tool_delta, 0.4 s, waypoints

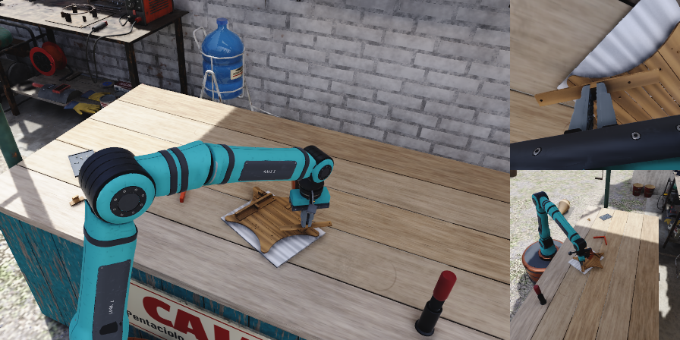R 176 901 917, 0 100 0, -99 0 -16, 7. Base. Camera 1732, 1 61 79, 100 -2 0

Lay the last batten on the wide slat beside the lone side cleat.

R480542508500500460493
